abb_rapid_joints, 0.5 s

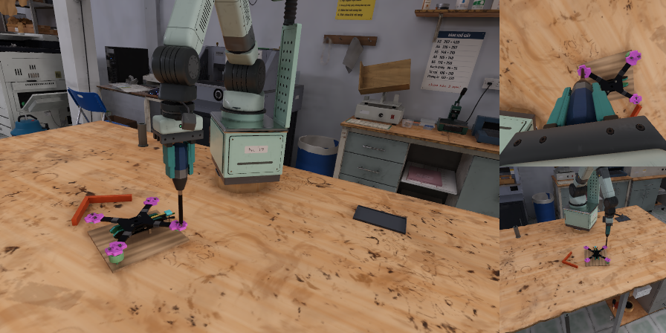R joints -54 32 2 115 -1 34 127, 245 328 959, 0 0 -100, 94 34 0, 34. Camera 286 953 1220, -29 -88 -37, -96 29 7
MoveAbsJ [-54.2,31.6,1.6,114.8,-1.1,33.7,126.6], vmax, fine, tool0;
g_MoveTo 34.0;

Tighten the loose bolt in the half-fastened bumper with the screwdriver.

MoveAbsJ [-54.4,32.8,1.5,114.7,-1.1,32.5,126.7], vmax, fine, tool0;
g_MoveTo 24.0;
